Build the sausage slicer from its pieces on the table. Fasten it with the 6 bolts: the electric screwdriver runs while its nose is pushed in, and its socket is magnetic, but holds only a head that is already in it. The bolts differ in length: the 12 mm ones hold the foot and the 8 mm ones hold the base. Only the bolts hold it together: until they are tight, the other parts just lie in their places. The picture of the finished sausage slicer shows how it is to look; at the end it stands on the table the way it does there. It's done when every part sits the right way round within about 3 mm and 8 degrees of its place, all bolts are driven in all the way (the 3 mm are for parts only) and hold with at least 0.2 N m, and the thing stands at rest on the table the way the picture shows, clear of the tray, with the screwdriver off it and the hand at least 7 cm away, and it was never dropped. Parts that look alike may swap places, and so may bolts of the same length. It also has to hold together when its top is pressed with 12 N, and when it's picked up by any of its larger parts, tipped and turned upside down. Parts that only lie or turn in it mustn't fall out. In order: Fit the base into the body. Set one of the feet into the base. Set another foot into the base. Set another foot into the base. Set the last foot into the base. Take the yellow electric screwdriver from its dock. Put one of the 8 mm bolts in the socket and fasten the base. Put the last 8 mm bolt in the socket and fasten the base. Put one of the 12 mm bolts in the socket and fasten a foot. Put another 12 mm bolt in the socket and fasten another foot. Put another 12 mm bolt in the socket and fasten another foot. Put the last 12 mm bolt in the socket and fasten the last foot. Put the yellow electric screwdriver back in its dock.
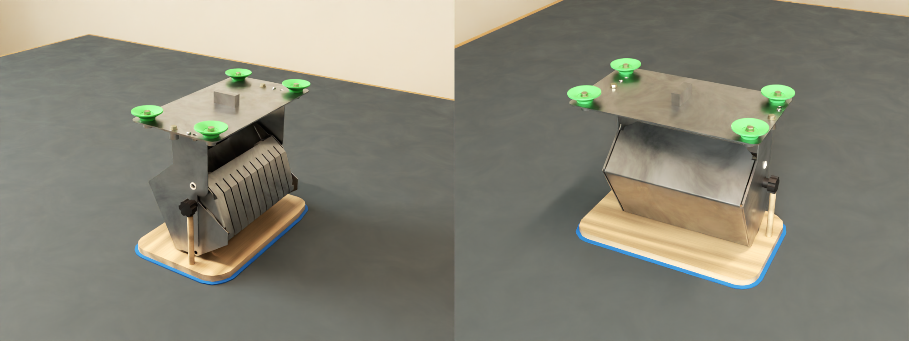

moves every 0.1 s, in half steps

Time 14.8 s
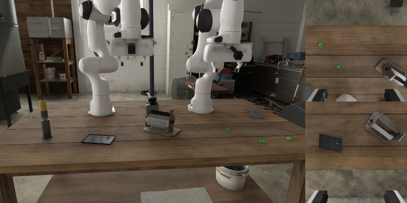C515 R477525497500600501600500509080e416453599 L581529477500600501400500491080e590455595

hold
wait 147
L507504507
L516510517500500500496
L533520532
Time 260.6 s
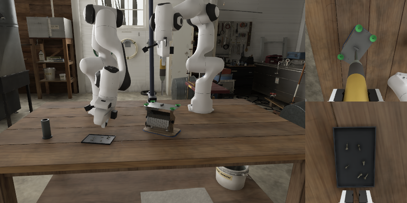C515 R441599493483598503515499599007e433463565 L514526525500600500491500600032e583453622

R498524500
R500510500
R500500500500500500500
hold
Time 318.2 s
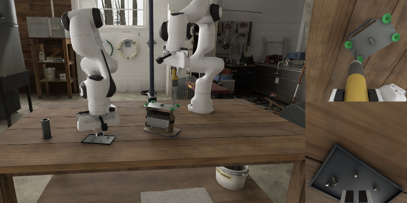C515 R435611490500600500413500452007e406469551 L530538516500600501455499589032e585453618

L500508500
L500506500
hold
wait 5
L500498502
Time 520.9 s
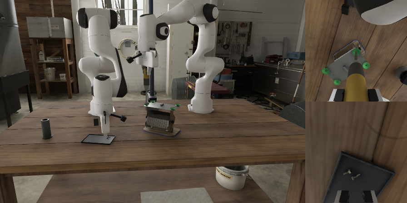C515 R442611494500600500527500404019e426467556 L493538525500600501454499589032e577455605

L500508502
L500510502
L500510500
L500512500
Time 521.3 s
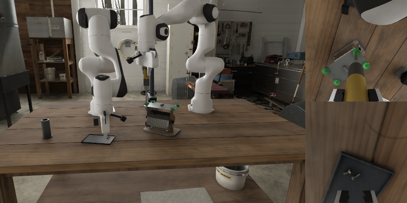C515 R442611494500600500527500404019e426467556 L493539526500600501454499589032e577455605

L500512500
L500512500
hold
L502512502
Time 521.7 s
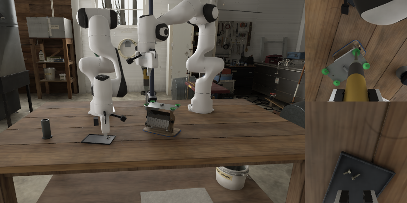C515 R442611494500600500527500404019e426467556 L493539525500600501454499589032e577455605

hold
hold
hold
L502512500
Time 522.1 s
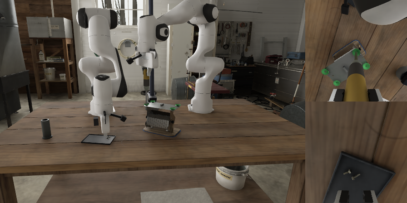C515 R442611494500600500527500404019e426467556 L493540526500600501454499589032e577455605

hold
hold
L500512500
hold
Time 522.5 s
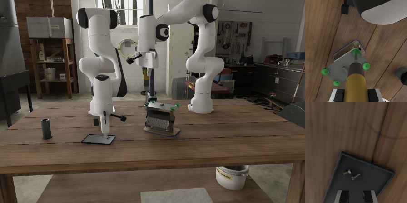C515 R442611494500600500527500404019e426467556 L493540525500600501454499589032e577455605

hold
hold
hold
L500512500
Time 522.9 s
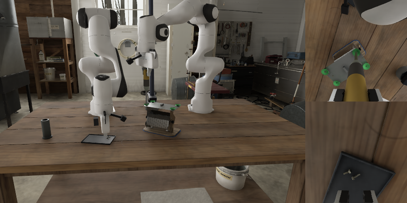C515 R442611494500600500527500404019e426467556 L493540525500600501454499589032e577455605

hold
hold
L502512502
hold
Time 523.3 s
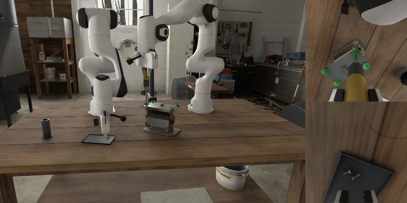C515 R442611494500600500527500404019e426467556 L493540525500600501454499589032e577455605

L500514500
hold
hold
hold
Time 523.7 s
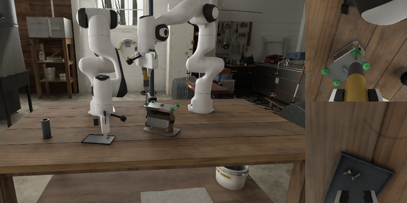C515 R442611494500600500527500404019e426467556 L493540525500600501454499589032e577455604

L500514502
hold
hold
hold
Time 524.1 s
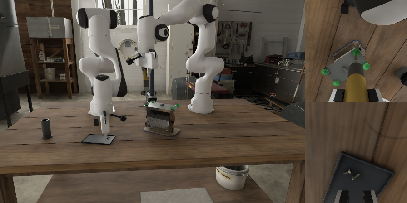C515 R442611494500600500527500404019e426467556 L493540525501600501454500589032e577455604

hold
hold
hold
hold
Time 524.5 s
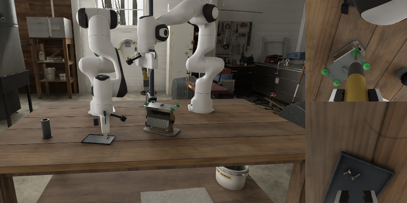C515 R442611494500600500527500404019e426467556 L493540525500600501454500589032e577455604

hold
hold
hold
hold
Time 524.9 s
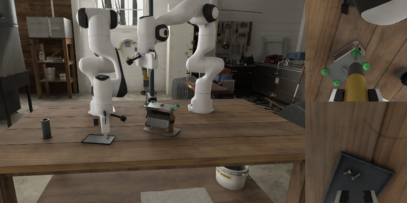C515 R442611494500600500527500404019e426467556 L493540526500600501454500589032e577455604

hold
hold
hold
hold
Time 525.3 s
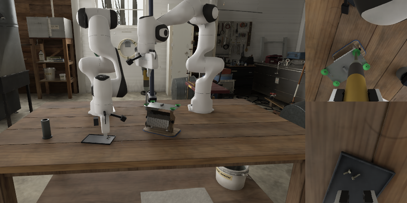C515 R442611494500600500527500404019e426467556 L493541526500600501453500588032e577455604

hold
hold
hold
hold
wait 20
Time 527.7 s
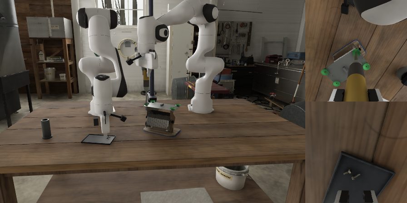C515 R442611494500600500527500404019e426467556 L493541526500600501454500589032e577455604

hold
hold
hold
hold
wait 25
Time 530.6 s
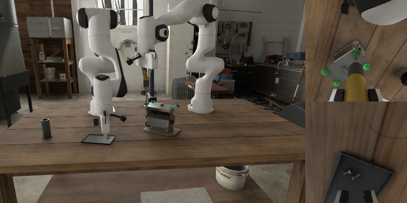C515 R442611494500600500527500404019e426467556 L493541526500600501454500589032e577455604

hold
hold
hold
hold
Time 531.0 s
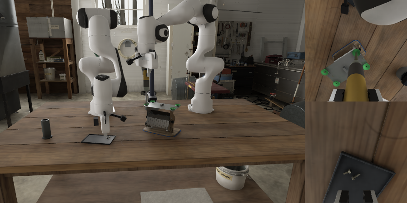C515 R442611494500600500527500404019e426467556 L493541526500600501454500589032e577455604

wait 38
R500500500500496500500 L502506502
R501498504500486500500 L504494503
R503494507500472500500 L508476501
R507490509500452500500 L518456499
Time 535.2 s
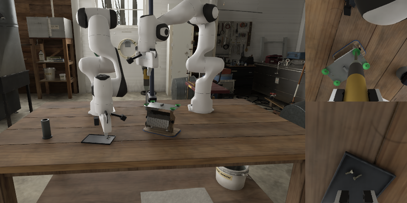C515 R442610494500600500537500407019e425467556 L494539526499600500454499589032e578455606

R508486511500436500500 L535436498
R510486514500426500500 L559430497
R508486513500422500500 L579440499
R506486513500422500500 L582454495
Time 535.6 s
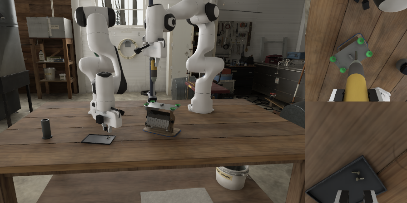C515 R444607497500600499579499439019e422464559 L505526525499600500454499589032e581453617

R506490513500424500500 L568472495
R506498511500428500500 L539500496500500498500
R507510509502440500500 L514518500
R503522505502468500500 L502516500
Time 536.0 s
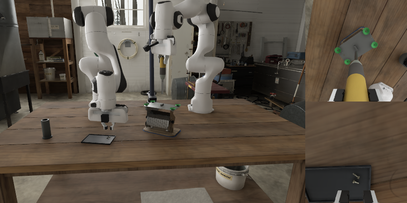C515 R446607499500600500599500488019e419464560 L515525525500600501454499589032e583453622

R502526502500490500500
R500516502
hold
hold
